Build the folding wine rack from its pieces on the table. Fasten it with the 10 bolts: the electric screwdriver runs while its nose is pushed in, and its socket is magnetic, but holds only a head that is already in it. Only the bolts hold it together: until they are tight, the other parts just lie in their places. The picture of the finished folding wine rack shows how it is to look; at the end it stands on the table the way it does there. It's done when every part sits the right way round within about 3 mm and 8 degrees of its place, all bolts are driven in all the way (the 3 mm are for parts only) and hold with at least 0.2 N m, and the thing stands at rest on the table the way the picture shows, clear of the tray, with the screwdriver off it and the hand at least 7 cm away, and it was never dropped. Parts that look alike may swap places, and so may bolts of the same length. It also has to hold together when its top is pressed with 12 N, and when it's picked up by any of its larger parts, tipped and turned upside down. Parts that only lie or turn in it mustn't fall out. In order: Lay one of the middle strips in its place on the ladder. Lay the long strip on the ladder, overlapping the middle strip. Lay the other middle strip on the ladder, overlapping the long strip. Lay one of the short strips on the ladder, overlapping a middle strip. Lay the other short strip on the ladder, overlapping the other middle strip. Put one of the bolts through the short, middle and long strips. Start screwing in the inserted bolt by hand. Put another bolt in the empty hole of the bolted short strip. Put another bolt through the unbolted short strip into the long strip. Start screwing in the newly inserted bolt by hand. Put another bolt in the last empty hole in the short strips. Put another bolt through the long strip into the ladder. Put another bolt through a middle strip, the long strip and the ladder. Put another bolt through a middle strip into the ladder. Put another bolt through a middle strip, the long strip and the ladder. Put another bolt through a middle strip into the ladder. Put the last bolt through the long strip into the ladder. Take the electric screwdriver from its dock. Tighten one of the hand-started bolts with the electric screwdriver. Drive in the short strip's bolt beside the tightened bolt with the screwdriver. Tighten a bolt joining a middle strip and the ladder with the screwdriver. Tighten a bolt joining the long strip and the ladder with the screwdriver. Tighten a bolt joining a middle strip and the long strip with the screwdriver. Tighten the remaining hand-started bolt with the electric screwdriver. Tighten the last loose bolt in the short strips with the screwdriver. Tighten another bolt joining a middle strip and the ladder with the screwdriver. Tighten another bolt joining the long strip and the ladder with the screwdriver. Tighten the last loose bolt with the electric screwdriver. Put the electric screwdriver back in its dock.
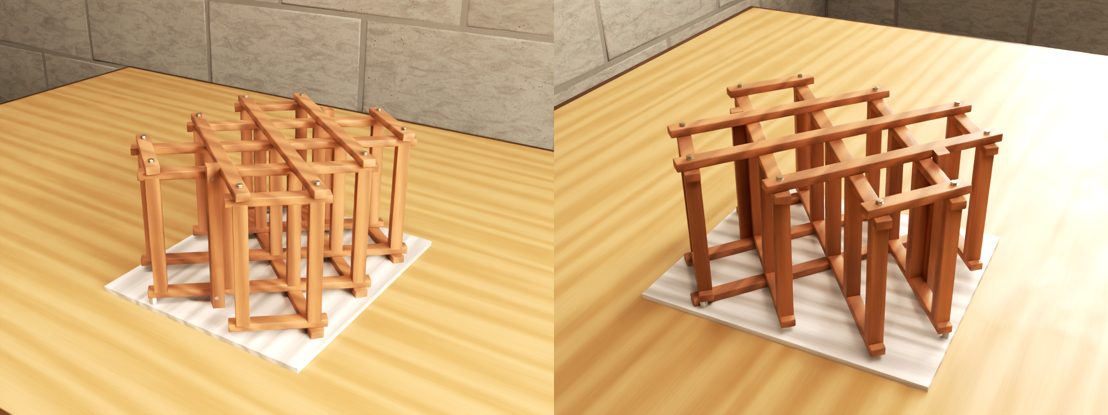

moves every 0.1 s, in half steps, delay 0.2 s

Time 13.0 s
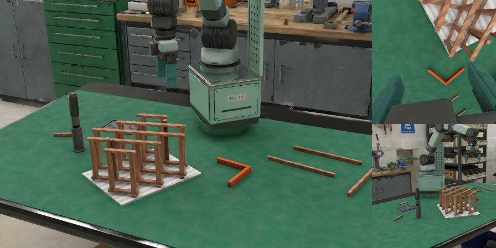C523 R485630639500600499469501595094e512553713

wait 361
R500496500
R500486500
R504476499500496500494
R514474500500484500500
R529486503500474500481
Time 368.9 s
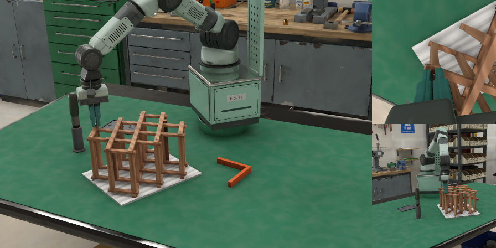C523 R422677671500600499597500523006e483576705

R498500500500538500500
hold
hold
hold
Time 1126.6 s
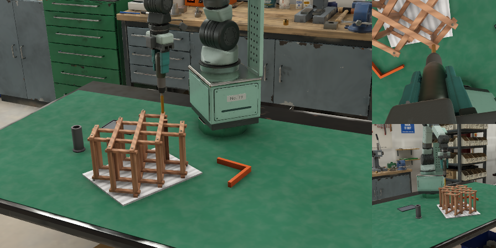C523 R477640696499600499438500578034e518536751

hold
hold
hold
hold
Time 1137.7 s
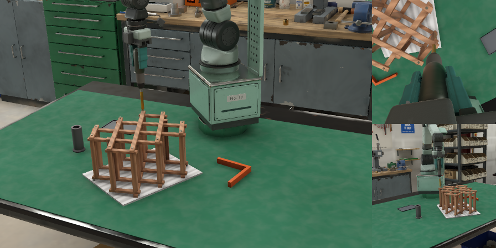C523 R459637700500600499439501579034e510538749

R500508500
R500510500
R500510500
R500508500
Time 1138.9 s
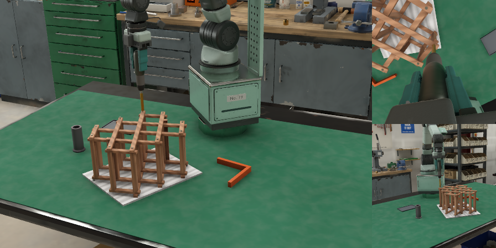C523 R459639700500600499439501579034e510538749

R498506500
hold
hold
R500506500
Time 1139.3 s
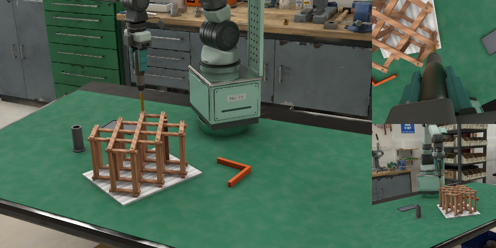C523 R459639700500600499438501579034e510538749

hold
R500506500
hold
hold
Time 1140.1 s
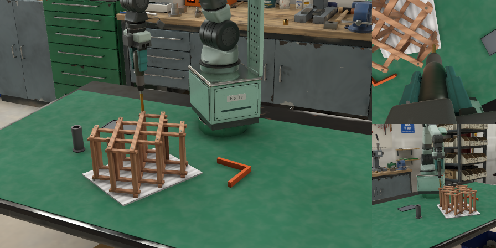C523 R459639700500600499438501579034e509538748

hold
hold
R500506500
hold
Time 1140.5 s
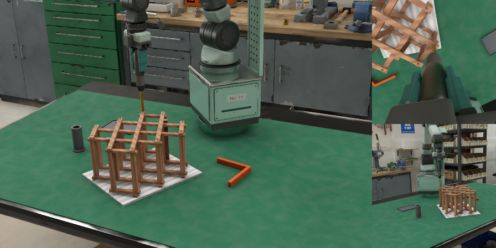C523 R459639700500600499439501579034e509538748

hold
R500506500
hold
hold
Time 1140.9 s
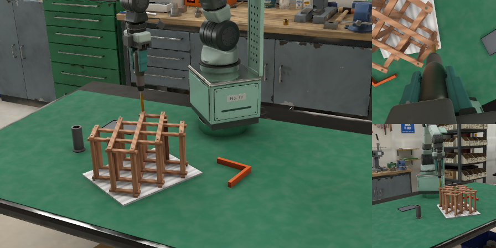C523 R459639700500600499439501579034e509538748

R500506500
hold
R498506500
hold
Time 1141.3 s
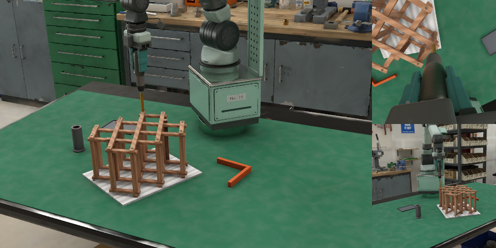C523 R459639700500600499439501579034e509538748

R500506500
hold
R500506500
hold
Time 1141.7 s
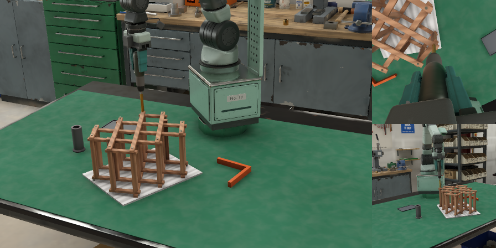C523 R459640700500600499439501579034e509539748

hold
R500506500
hold
hold
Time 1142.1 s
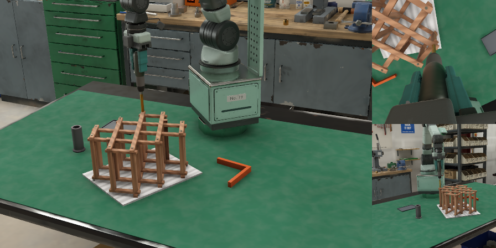C523 R459640700500600499438501579034e509539748

R500506500
hold
hold
hold
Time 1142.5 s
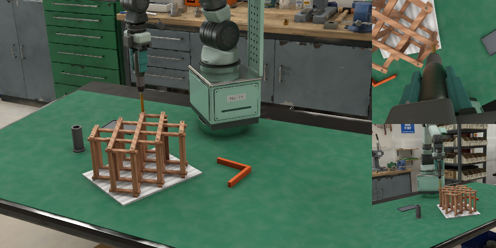C523 R459640700500600499439501579034e509539748

R500506500
hold
R498506500
hold
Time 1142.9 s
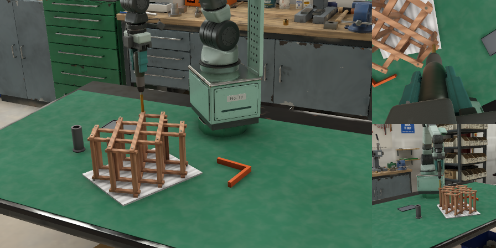C523 R459640700500600499438501579034e509539748

hold
R500506500
hold
R500508500
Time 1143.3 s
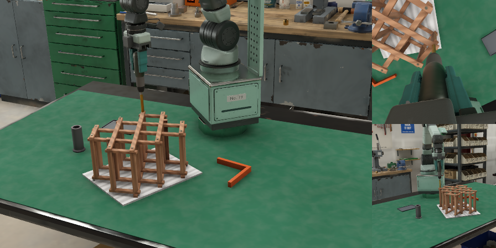C523 R459640700500600499438501579034e509539748

hold
hold
hold
hold
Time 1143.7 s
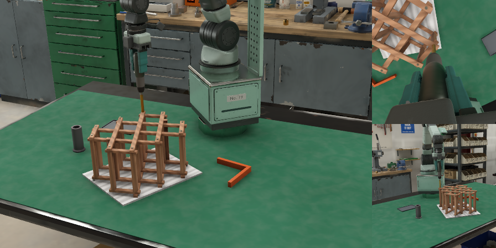C523 R459640700500600499439501579034e509539748

hold
hold
hold
hold
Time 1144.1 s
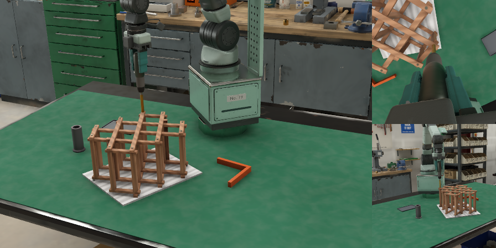C523 R459640700500600499438501579034e509539748

hold
Re491502506
hold
R498504500
R500494500
R498480498
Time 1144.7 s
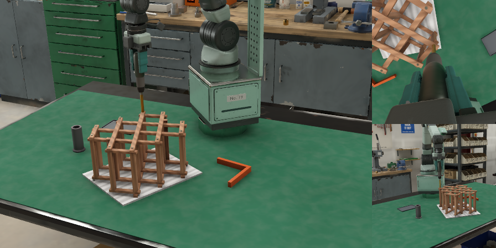C523 R459640700500600499439501579034e508539749

R488460490
R470450477
R444468455
R427490440500500502500
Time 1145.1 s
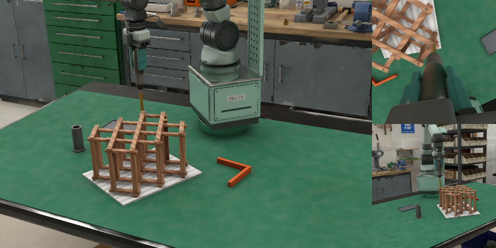C523 R457635699500600499439501579034e508539749

R425500440
R439502454500500502500
R460508470
R481510485
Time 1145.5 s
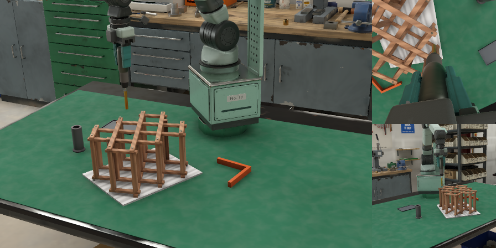C523 R445632689500600499438500579034e499543742

R493506493
hold
R500500500
hold
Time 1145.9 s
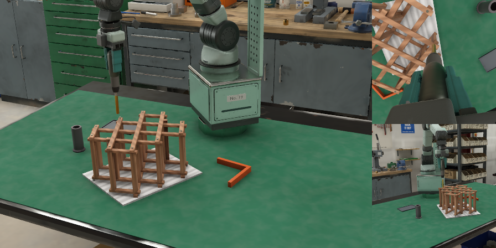C523 R439634684499600499439500579034e493547738

hold
hold
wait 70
R505500503
R507506505
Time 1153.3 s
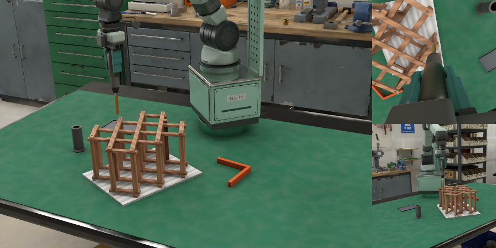C523 R439634684499600499439500579034e493547738

R509510507
R507512505
R505508503
hold
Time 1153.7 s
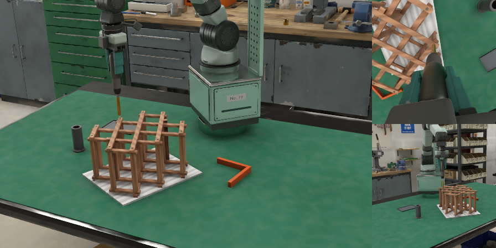C523 R441636685499600499439500579034e494546739

hold
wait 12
R500500500
R500504500
R500508500
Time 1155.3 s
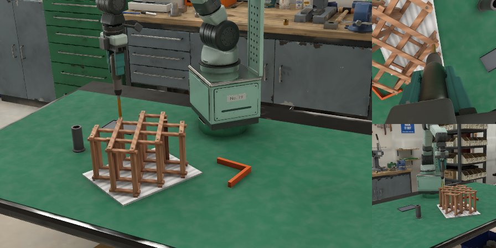C523 R441637686499600499439500579034e494546739

R500508500
R500510500
hold
R500508500
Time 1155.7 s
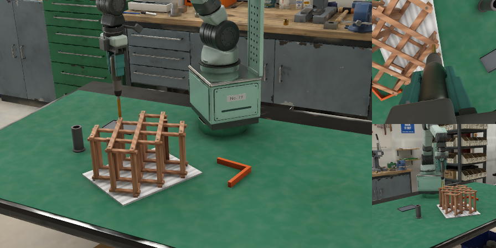C523 R441638685499600499439500579034e494546739

hold
R502506500
hold
hold
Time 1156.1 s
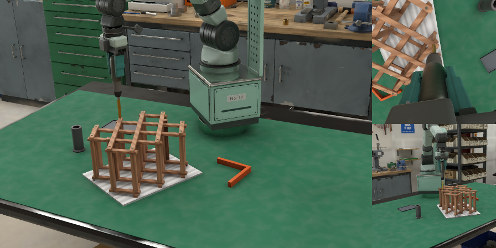C523 R441638685499600499439500579034e494547738

R500506500
hold
hold
R500506502
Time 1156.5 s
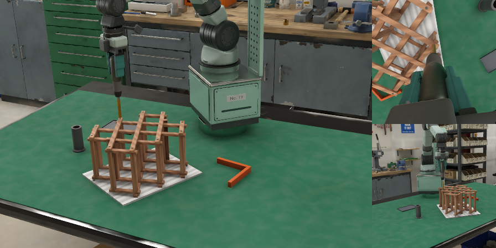C523 R441639685499600499439500579034e494547738

hold
R500506500
R500506500
R500508500
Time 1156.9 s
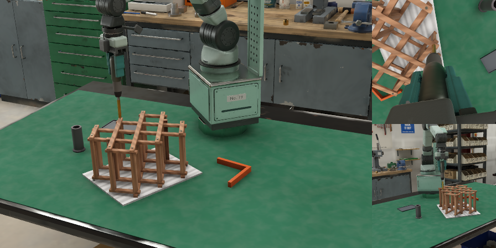C523 R441639686499600499439500579034e494547738

hold
hold
hold
hold
